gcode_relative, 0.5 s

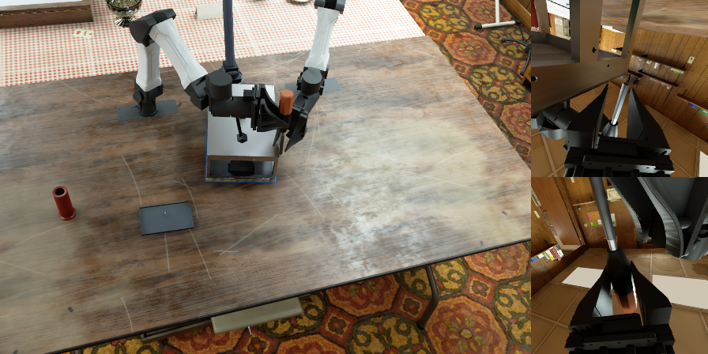R 444 30 1022, 30 95 5, -95 30 -7, 36. L 431 39 907, 70 -70 -10, 71 71 -1, 36. Camera 1401 -410 2071, -58 25 -78, 29 95 9

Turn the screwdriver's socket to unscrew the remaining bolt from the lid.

T1 G91 G1 X0.0 Y0.0 Z0.3 A0.0 B0.0 C0.0 S25.7
T2 G91 G1 X-17.3 Y34.1 Z8.2 A0.0 B-0.1 C-10.5 S36.4
